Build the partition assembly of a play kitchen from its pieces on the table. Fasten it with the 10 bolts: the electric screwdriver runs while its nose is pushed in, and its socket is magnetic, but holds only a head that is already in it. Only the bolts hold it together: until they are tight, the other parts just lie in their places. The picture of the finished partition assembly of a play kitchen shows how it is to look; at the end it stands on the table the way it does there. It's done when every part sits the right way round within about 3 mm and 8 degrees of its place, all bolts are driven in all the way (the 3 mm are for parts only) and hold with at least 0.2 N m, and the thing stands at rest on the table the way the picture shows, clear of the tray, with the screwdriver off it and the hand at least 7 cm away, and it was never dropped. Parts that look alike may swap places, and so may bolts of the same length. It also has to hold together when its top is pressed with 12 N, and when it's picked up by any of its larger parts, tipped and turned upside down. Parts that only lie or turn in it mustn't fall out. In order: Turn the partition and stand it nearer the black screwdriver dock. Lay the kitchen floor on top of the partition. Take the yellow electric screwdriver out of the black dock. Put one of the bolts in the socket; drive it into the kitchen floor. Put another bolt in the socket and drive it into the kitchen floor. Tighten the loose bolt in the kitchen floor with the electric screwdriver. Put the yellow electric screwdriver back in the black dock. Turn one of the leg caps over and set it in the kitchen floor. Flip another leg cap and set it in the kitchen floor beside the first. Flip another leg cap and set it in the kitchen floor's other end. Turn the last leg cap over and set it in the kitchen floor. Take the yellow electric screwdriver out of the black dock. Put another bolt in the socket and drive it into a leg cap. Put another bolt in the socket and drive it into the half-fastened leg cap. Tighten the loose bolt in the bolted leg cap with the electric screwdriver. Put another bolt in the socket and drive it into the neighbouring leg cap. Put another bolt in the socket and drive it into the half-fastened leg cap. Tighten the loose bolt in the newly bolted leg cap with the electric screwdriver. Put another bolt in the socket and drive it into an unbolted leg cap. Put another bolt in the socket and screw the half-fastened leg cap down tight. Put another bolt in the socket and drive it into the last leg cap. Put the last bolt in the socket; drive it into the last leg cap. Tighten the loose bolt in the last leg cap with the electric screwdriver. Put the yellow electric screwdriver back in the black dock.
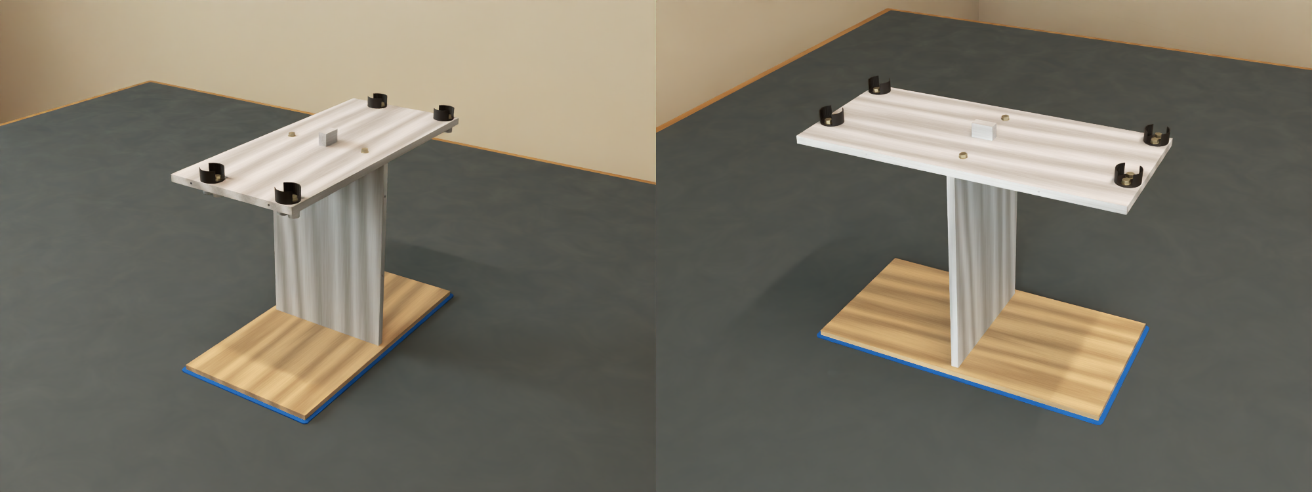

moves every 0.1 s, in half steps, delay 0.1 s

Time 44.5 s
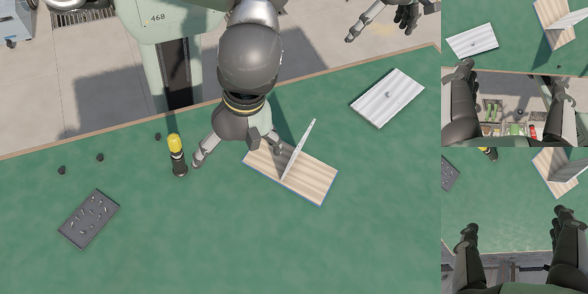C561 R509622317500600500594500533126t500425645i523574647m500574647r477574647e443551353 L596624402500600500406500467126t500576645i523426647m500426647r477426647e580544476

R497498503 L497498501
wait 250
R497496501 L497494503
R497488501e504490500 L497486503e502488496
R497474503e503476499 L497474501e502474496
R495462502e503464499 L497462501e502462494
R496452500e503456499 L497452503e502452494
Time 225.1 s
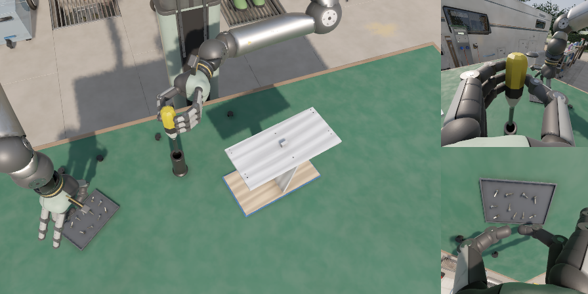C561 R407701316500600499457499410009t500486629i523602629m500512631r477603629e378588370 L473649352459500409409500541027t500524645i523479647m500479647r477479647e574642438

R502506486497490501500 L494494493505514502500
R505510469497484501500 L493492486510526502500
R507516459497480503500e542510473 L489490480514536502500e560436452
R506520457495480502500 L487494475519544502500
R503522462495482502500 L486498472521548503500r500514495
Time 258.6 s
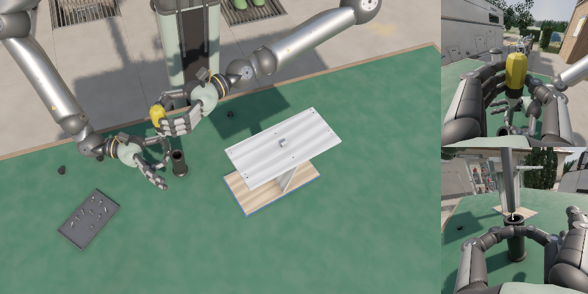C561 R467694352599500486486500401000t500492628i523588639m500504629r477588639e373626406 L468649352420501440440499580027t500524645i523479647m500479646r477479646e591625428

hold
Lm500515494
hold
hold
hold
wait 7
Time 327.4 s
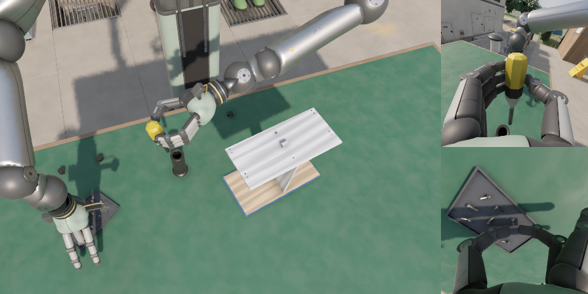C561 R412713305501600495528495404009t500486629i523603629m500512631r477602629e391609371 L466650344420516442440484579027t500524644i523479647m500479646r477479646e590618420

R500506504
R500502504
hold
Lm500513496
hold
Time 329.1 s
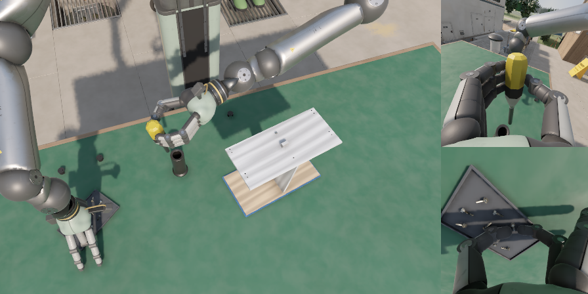C561 R412716305501600495528495404008t500487627i523603629m500512630r477602629e392611371 L466650345420516442440484579027t500524644i523480647m500479646r477479646e590618420

Rm500496501
Rt500503502m500496501
Rt500502502m500496501
Rt500502502m500496501
Rt500498502m500500501
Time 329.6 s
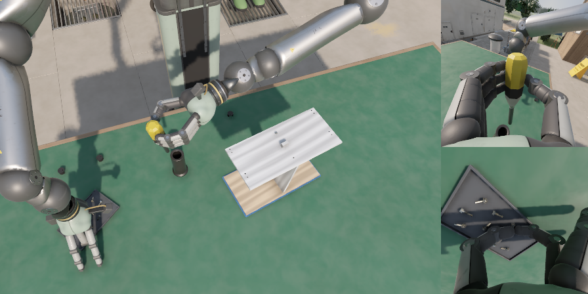C561 R412716305501600495528495404000t500491627i523603629m500507630r477602629e392611371 L466650344420516442440484579027t500524644i523480647m500479646r477479646e590618420

Rt500499500i500498501m500498499r500500501
Rt500501499i500495504m500495497r500498502
Ri500494505m500496498r500495504
Ri500494505r500494505
Rt500502500i500494505m500495498r500494505e508518506
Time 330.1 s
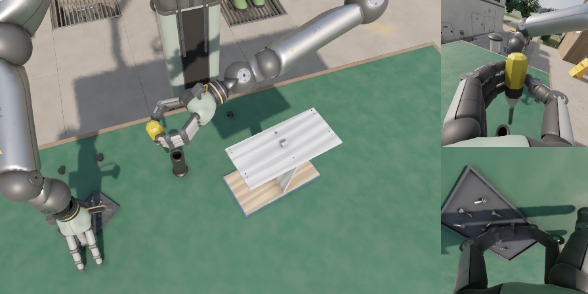C561 R412716305501600495528495404000t500491627i523599632m500506629r477600631e392611371 L466650344420516442440484579027t500524644i523480647m500479646r477479646e590618420

Rt500503500i500494505r500494505
Ri500493505m500494497r500494505
R499504506i500493504r500493504
R499502506i500493504r500493504
R499498506t500503499i500493504r500493504
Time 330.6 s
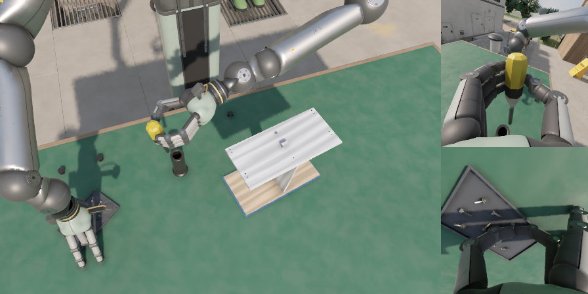C561 R412716305501600495528495404000t500491627i523592638m500506629r477593637e392612372 L466650344420516442440484579027t500524644i523480647m500479646r477479646e590619420

R499494506i500493504r500493504
R499488506i500493504r500493504
R500480504i500493504m500494497r500493504
R501470503t500504498i500493504r500493504
R502466501i500493503r500493503
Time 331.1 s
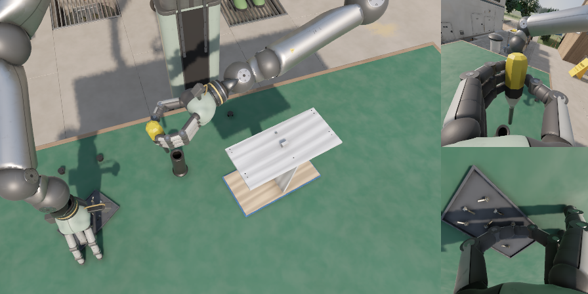C561 R412713305501600495528495404000t500491628i523584642m500505629r477584642e390611373 L466650344420516442440484579027t500524644i523480647m500479646r477479646e590619420

R503478503
hold
hold
hold
R501496503
hold
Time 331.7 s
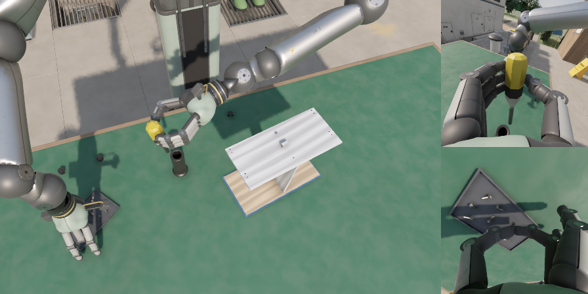C561 R412710305501600495528495404000t500491628i523577645m500505630r477577645e389610373 L466650344420516442440484579027t500524644i523480647m500479646r477479646e590619420

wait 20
Rm500494497
hold
hold
hold
hold
hold
R504496506501500498500
R509494510501500492500
R517492516503502484500 Li500514495
R526488525503502473500
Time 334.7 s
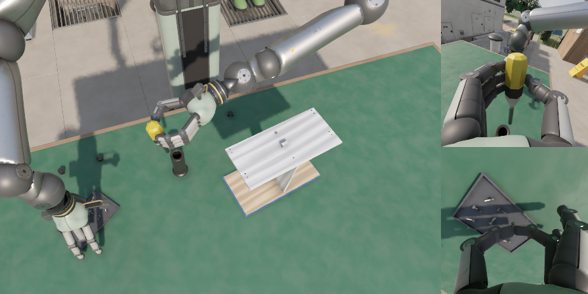C561 R414709307507600497527495404000t500491628i523577645m500505630r477577645e388610374 L466650344420516442440484579027t500524644i523480647m500479646r477479646e590619420

R536486533505504463500
R542484538507506455500
R549482543508506451500
R550482546509506449500
R552484547507506449500
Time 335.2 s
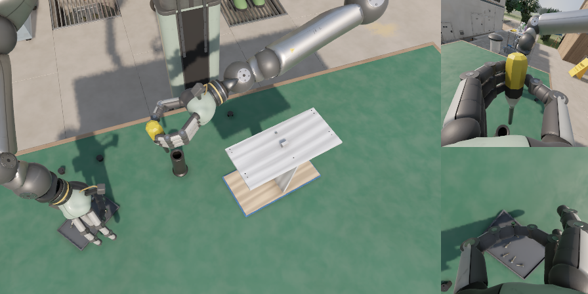C561 R427705317546589502519492402000t500491628i523577645m500505630r477577645e380612382 L466650344420516443440484579027t500524644i523480647m500479646r477479646e590619420

R552484551506506450500
R551484553506508450500
R550484555506508450500
R548486554506508452500m500495497
R548486556506510452500
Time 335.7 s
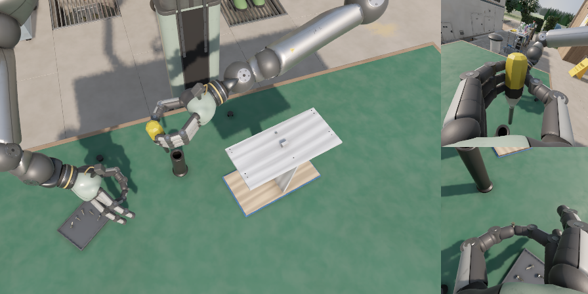C561 R441701330581559502508491401000t500491628i523577645m500505630r477577645e376620393 L466650344420516443440484579027t500524644i523480647m500479646r477479646e590618420

R548486556506512452500
R547484558507512455500
R547484558506512457500t500504497
R545482557504512456500
R544484554503512458500
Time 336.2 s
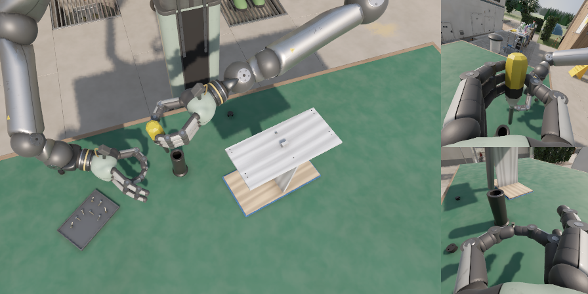C561 R452697343597525495496495400000t500491628i523577645m500505630r477577645e377628405 L466650344420516443440484579027t500524644i523480647m500479646r477479646e590618420

R542486544503512464500
R542488534503510473500
R539492521501508483500
R531494514500504489500
R519496506
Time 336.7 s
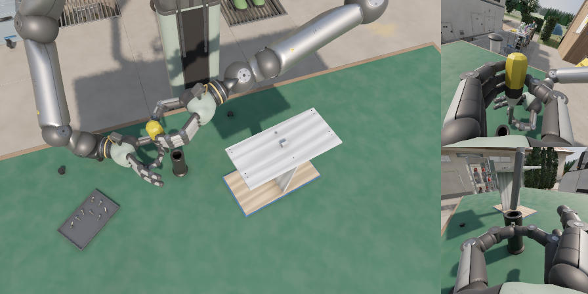C561 R463694352599499486486500401000t500491628i523577645m500505630r477577645e383638416 L466650344420516442440484579027t500524644i523480647m500479646r477479646e590618420

R511498500
Lm500514495
R503498503
Lt500476490
hold
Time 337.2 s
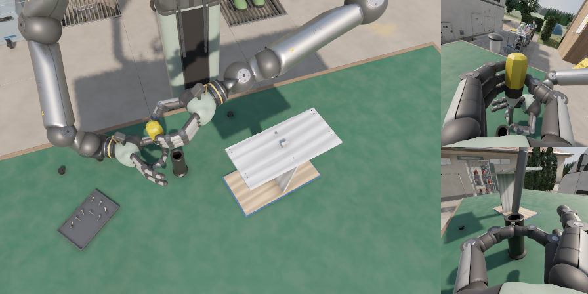C561 R465694352599498486486500401000t500491628i523577645m500505630r477577645e384639417 L466650344420516442440484579027t500524644i523480647m500479646r477479646e590619420

hold
hold
hold
Rm500495498
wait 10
R505498502
R511496500
R513496501
R510496502
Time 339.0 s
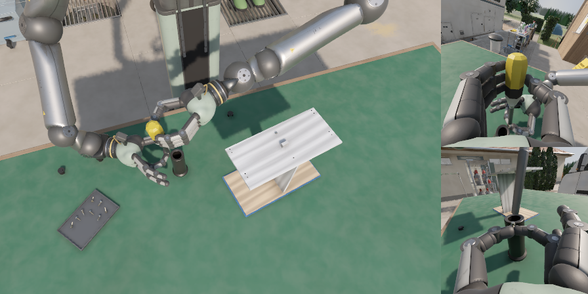C561 R467694352599499486486500401000t500491628i523577645m500505630r477577645e385639417 L466650344420516442440484579027t500524644i523480647m500479646r477479646e590619420

R505498502
R504500502
Li500514496
hold
hold
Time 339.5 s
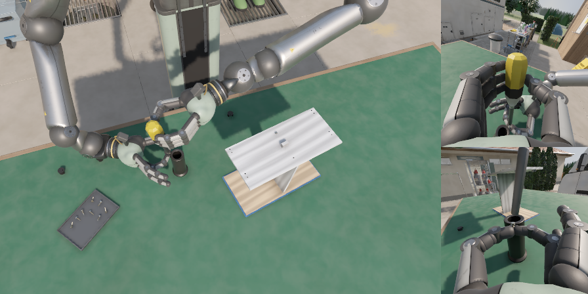C561 R467694352599498486486500401000t500491628i523577645m500505630r477577645e385640417 L466650344420516443440484579027t500523644i523479647m500479646r477479646e590619420

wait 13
Rm500496498
hold
hold
hold
hold
hold
hold
hold
hold
hold
Li500515495
hold
hold
hold
hold
L503502503
L505510504
R505498502 L504516506
L503514503
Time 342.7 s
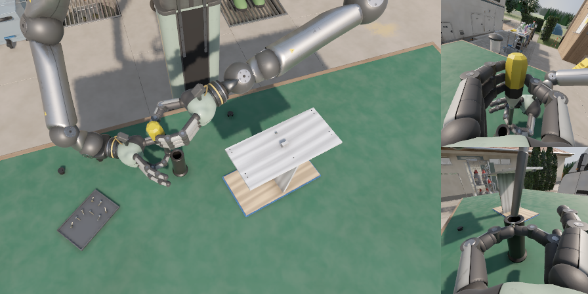C561 R467694352599499486486500401000t500491628i523577645m500505630r477577645e385640417 L467652344420516442440484579027t500523644i523479647m500479646r477479646e590619420

Rm500496499 L502510501m500513496
L502504501
L501500503
L502498505
L503498508
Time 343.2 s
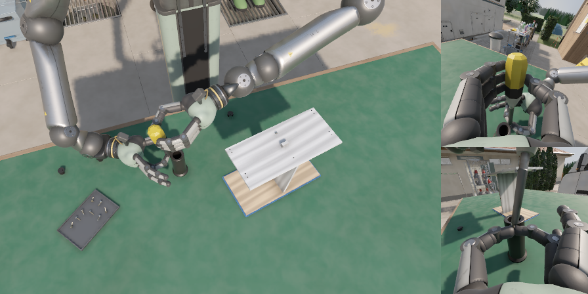C561 R467694352599499486486500401000t500491628i523577645m500505630r477577645e385640417 L467655344420516443440484579027t500523644i523479647m500479646r477479646e589621421

L503498508
R505496502 L501498507
L501498507
L503498512496500500500
L505498524484500502500r500515495
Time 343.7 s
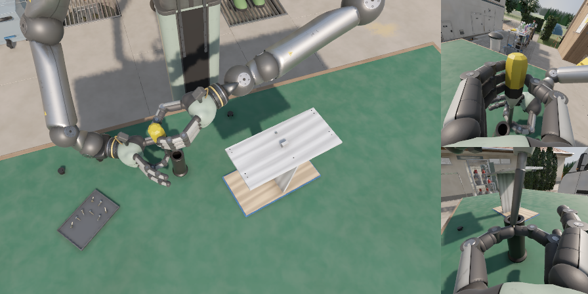C561 R467694352599499486486500401000t500491628i523577645m500505630r477577645e385640417 L467655345420516442440484579027t500523644i523480647m500479646r477479646e589621422

L507500534477500503500e500518520
L509502534474498504500
L509504530477500503500
L508508517488500501500
L507510505
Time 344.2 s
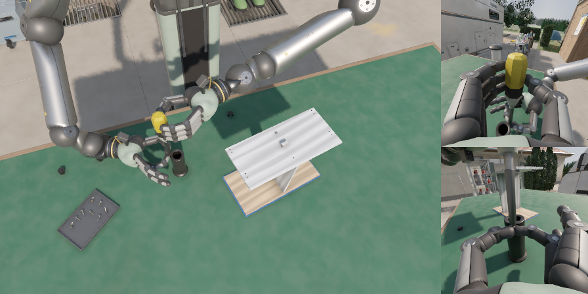C561 R467694352599499486486500401000t500491628i523577645m500505630r477577645e385639417 L468654353420502441441499580027t500523644i523479647m500479646r477479646e590626428

L504510500
L504508502r500514495
hold
hold
L501500503
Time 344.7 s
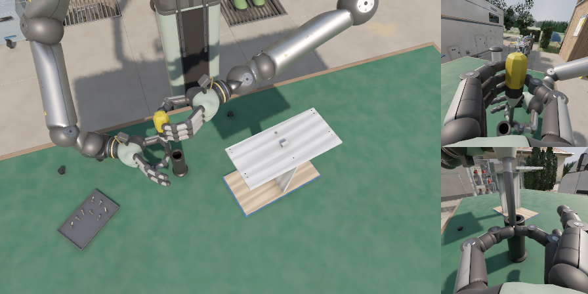C561 R467694352599499486486500401000t500491628i523577645m500505630r477577645e385639417 L468655353420501440440499580027t500524644i523479647m500479646r477479646e590626428

L499496502
Rt500505496
R505496502500500500500
hold
hold
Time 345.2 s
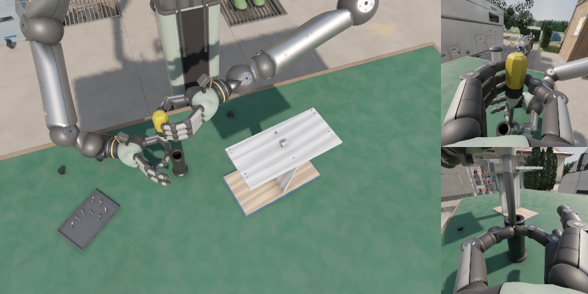C561 R467694352599499486486500401000t500491628i523577645m500505630r477577645e385640417 L468655353420501440440499580027t500524644i523479647m500479646r477479646e590626428

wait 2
Rt500504497m500497499
Rt500501499m500499500
Rt500499500m500500501
R504498502m500501500
Rt500499500
Rt500498500m500502500
Rt500496500i500503499m500505501r500503499
Rm500506501
Rt500499500m500506502
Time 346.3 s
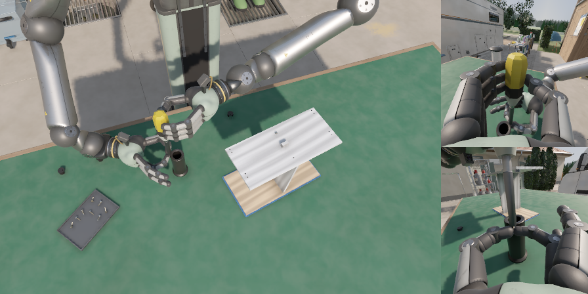C561 R467694352599499486486500401001t500488628i523579644m500507628r477579644e385640417 L468655353420501440440499580027t500524644i523479647m500479646r477479646e590626428

Rm500505502
hold
L501498503
Rm500501501
L500494504
Rm500500501 L498490504
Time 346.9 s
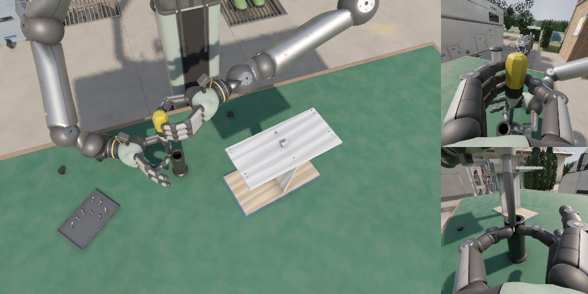C561 R468694352599499486486500401006t500488627i523580644m500512630r477580644e385640417 L468655353420502440440499580027t500524644i523479647m500479646r477479646e590626428

L499482502
Rm500499501 L499474502
L501474503e507486490
L501474503
Rm500499500 L501480503
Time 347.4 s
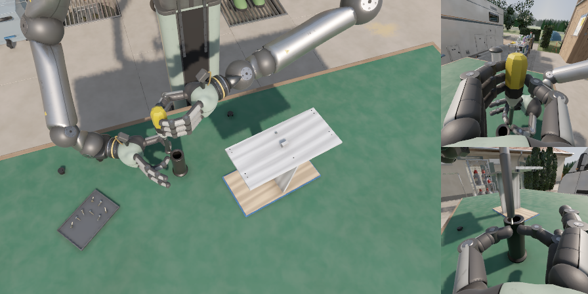C561 R467694352599499486486500401006t500488628i523580644m500512631r477580644e385640417 L468650353420502440440499580027t500524644i523479647m500479646r477479646e591624427

Rm500498500
L503496503
hold
Rm500498499
hold
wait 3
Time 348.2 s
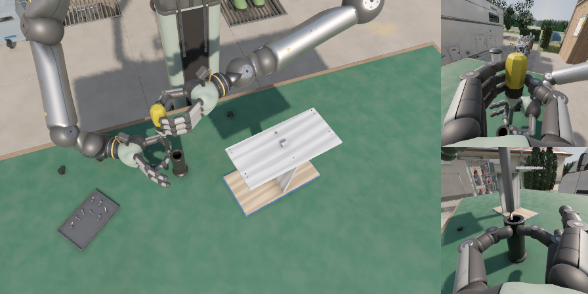C561 R467694352599499486486500401004t500488628i523580644m500510630r477580644e385640417 L468649353420502440440499580027t500524644i523479647m500479646r477479646e591623426

hold
hold
hold
hold
hold
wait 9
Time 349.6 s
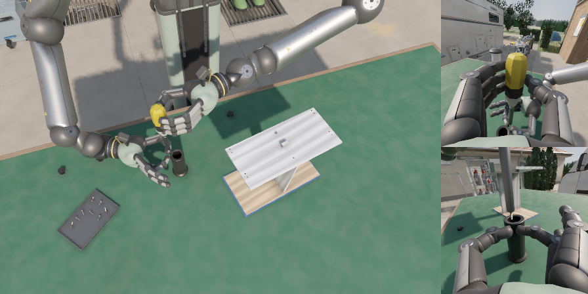C561 R467694352599499486486500401004t500488628i523580644m500510630r477580644e385640417 L468649353420502440440499580027t500524644i523479647m500479646r477479646e591623426

hold
hold
hold
hold
hold
hold
Rm500499501
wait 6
Rm500501500
hold
hold
hold
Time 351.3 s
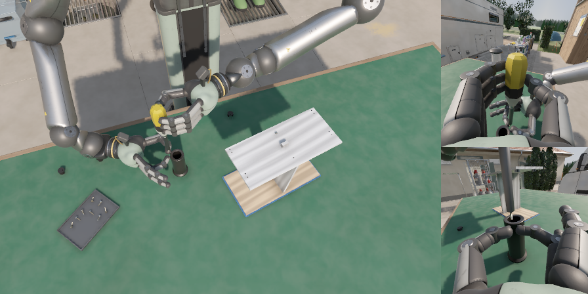C561 R467694352599499486486500401005t500488628i523580644m500510630r477580644e385640417 L468649353420502440440499580027t500524644i523479647m500479646r477479646e591623426

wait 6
Rm500500501
hold
hold
hold
hold
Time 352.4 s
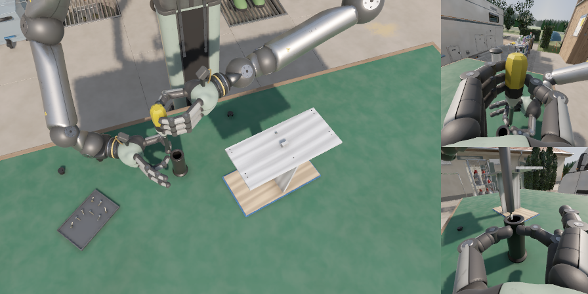C561 R467694352599499486486500401005t500488628i523580644m500510630r477580644e385640417 L468649353420502440440499580027t500524644i523479647m500479646r477479646e591623426

hold
hold
hold
hold
hold
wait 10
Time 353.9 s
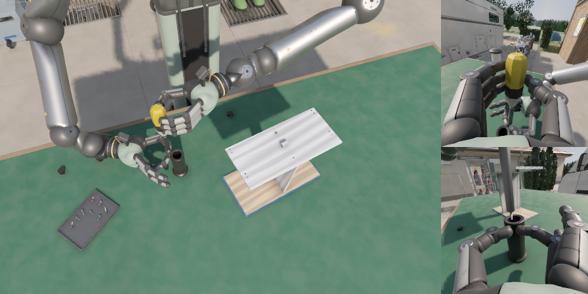C561 R467694352599499486486500401005t500488628i523580644m500510630r477580644e385640417 L468649353420502440440499580027t500524644i523479647m500479646r477479646e591623426

hold
hold
hold
hold
hold
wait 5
